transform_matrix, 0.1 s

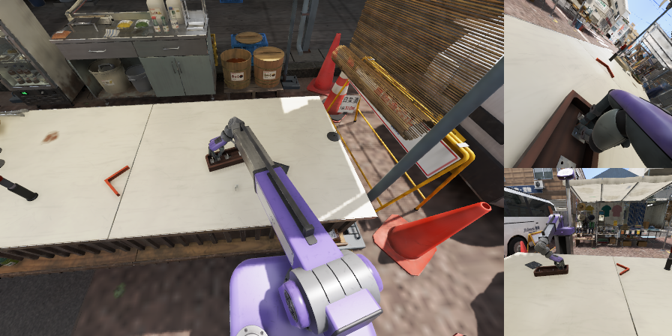R 742 299 800, 3 9 -100, -22 97 8, 0, tips 16 43 121, 24 56 121, 6 57 122, -8 29 67, -18 31 59. Base. Head -5 54. Camera 30 165 1653, 58 -5 -81, -9 -100 0
matrix: -0.975 -0.220 0.026 0.742 -0.217 0.972 0.087 0.299 -0.045 0.079 -0.996 0.800; gripper: 0.000; thumb: 0.016 0.043 0.121; index: 0.024 0.056 0.121; middle: 0.006 0.057 0.122; ring: -0.008 0.029 0.067; little: -0.018 0.031 0.059
base: 0.000 0.000 0.000
head: -0.088 0.942

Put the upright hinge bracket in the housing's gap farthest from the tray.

matrix: -0.975 -0.221 0.027 0.742 -0.218 0.972 0.086 0.299 -0.045 0.078 -0.996 0.794; thumb: 0.017 0.048 0.118; index: 0.023 0.053 0.120; middle: 0.006 0.055 0.122; ring: -0.009 0.029 0.065; little: -0.017 0.031 0.060
